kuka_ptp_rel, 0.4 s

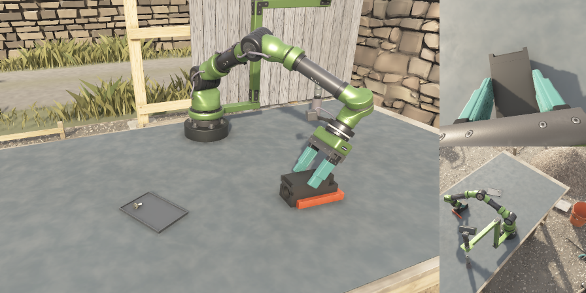R joints -11 58 23 62 -81 105 -79, 509 88 66, -4 -57 -82, -100 8 0, 61. Camera 1104 -386 493, -84 33 -43, 37 93 -1

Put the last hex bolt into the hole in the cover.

PTP_REL {A1 -0.09, A2 -0.29, A3 -0.09, A4 -0.07, A5 0.07, A6 0.37, A7 -0.37}
GRIP(76.3)
